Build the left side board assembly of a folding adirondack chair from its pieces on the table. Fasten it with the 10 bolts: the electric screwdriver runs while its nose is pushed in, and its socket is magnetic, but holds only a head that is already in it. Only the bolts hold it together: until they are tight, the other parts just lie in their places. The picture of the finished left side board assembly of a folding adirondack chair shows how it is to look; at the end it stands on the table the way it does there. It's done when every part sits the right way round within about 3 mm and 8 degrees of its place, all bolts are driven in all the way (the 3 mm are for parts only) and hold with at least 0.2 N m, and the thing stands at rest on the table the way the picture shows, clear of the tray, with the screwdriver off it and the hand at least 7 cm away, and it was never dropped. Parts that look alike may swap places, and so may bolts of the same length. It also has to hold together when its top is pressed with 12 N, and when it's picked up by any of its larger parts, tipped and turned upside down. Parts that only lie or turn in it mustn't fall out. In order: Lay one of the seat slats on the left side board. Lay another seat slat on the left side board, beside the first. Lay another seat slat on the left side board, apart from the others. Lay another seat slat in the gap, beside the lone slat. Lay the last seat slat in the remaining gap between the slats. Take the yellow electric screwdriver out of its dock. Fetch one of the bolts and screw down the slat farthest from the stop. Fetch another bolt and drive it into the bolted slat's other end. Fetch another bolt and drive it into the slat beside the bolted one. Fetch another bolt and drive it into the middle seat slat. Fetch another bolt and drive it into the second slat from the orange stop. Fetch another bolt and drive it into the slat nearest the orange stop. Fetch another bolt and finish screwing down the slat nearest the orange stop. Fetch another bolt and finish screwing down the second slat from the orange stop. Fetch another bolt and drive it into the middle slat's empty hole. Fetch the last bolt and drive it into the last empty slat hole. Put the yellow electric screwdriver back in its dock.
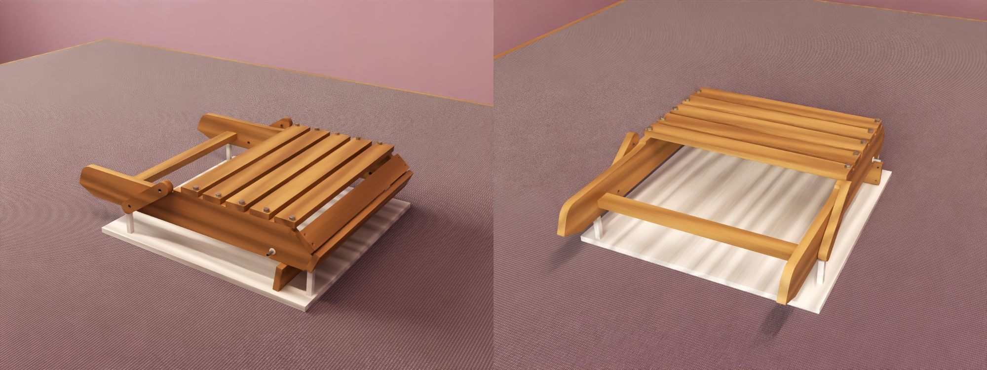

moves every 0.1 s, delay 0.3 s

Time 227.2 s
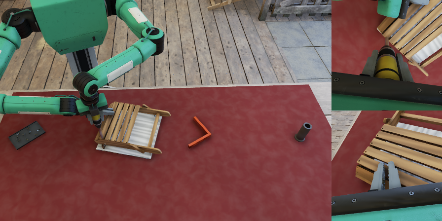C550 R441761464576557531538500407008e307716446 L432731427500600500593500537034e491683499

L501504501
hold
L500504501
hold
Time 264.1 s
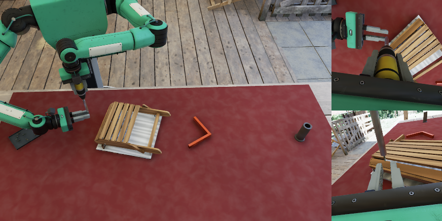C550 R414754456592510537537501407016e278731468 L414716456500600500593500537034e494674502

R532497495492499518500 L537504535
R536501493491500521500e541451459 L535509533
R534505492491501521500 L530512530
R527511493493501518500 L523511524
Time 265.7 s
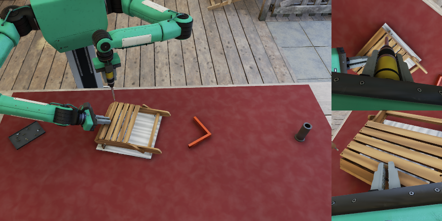C550 R438761450576557531537500407007e307705444 L441725481500600500593500537034e522681525

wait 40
L500500502
L500502502
L500504502
L500504501
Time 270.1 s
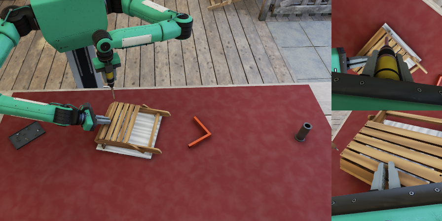C550 R438761450576557531537500407007e307705444 L441725481500600500593500537034e522681525

L500504501
L500504501
L500504501
L500503501
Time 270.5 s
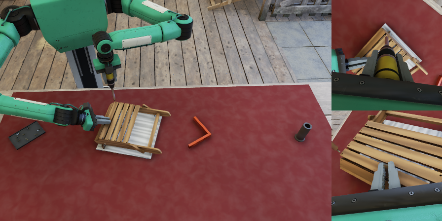C550 R438761450576557531537500407007e307705444 L441727482500600500593500537034e523682525

L500503501
L500504501
L500504501
hold
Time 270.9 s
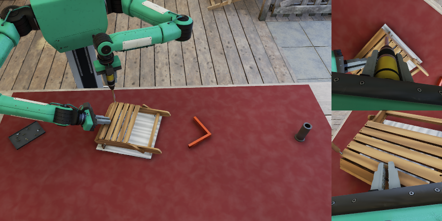C550 R438761450576557531537500407007e307705444 L441729482500600500593500537034e523683525

hold
L500501501
L500500501
L500502500
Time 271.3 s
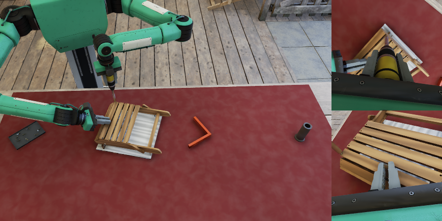C550 R438761450576557531537500407007e307705444 L441730482500600500593500537034e523684525

L500503501
L500503501
L500503501
L500503501
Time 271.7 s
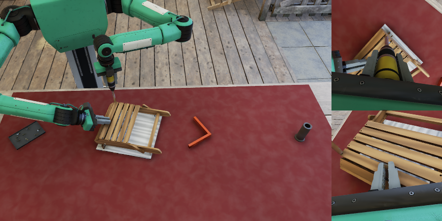C550 R438761451576557531537500407007e307705444 L441731482500600500593500537034e523684525

L500503502
L499503502
L499503501
hold
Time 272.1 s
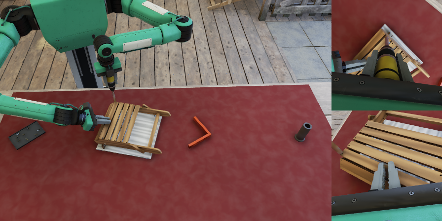C550 R438761451576557531537500407007e307705444 L441731482500600500593500537034e523685525

L499503500
hold
L500504500
hold
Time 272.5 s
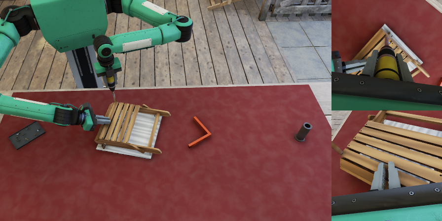C550 R438761451576557531537500407007e307705444 L441731482501600500593500537034e523685525

hold
hold
hold
hold
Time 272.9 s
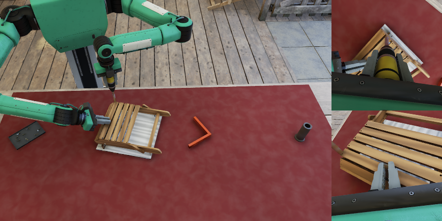C550 R438761451576557531537500407007e307705444 L441732482500600501593499537034e522685525

Le497533499
L500502501
R500502501500500501500
L500503500
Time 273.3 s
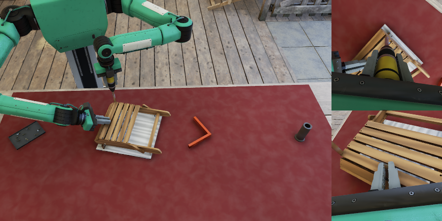C550 R438761451576557531537500407007e307705444 L441732482500600501593499537034e522685525

hold
hold
L500503501
hold
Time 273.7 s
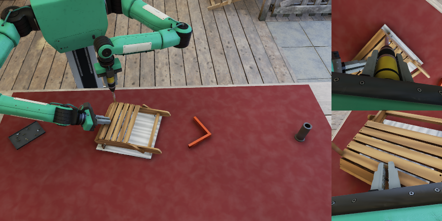C550 R438761450576557531537501407007e307705444 L441732482500600500593500537034e522693524

hold
L500503500
L500504500
hold
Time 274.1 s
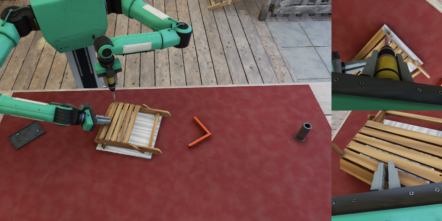C550 R438761450576557531537501407007e307705444 L441732482500600500593500537034e522693525

hold
hold
hold
hold
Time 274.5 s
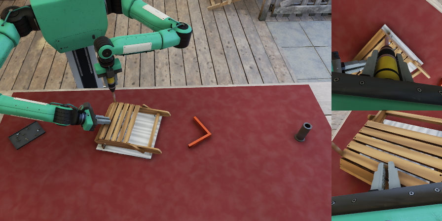C550 R438761450576557531537501407007e307705444 L441732482500600501593500537034e522693525

L499504501
hold
hold
hold
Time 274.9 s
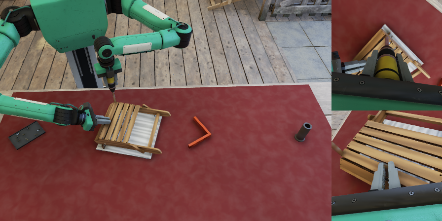C550 R438761450576557531537501407007e307705444 L441733482500600501593500537034e522693525

hold
hold
hold
L500504500
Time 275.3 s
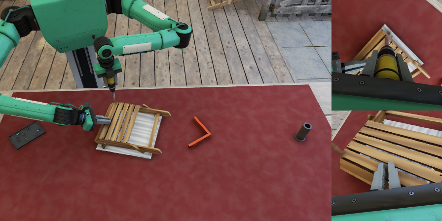C550 R438761450576557531537501407007e307705444 L441733482500600500593500537034e522693524

hold
hold
hold
hold
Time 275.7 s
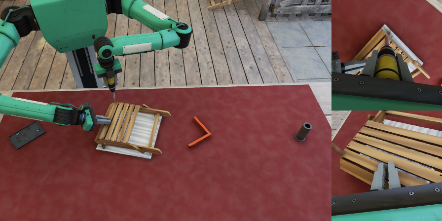C550 R438761450576557531537501407007e307705444 L441733482500600501593500538034e522693524

Le498514501
hold
hold
hold
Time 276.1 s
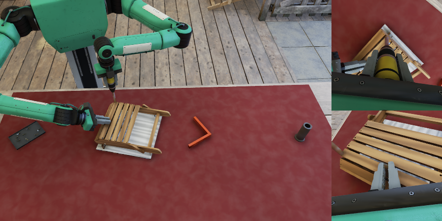C550 R438761451576557531537501407007e307704444 L441733482500600501593500537034e521695524

hold
hold
hold
hold
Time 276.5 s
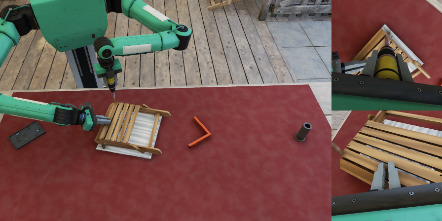C550 R438761451576557531537500407007e307704444 L441733482500600501593500537034e521696524

hold
hold
hold
hold
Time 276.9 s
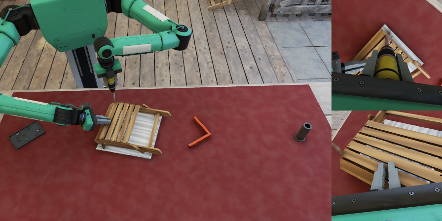C550 R438761451576557531537500407007e307704444 L441733482500600501593500537034e521696524

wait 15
L500503501
L500501501e502497500
L500498501e502491500
L499496501e502488500
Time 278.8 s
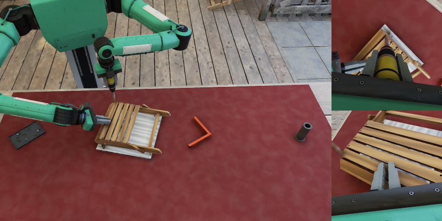C550 R438761451576557531537500407007e307704444 L441733482500600501593500537034e521696524

L499495501
L500492501e501492500
L500489501
L500488501
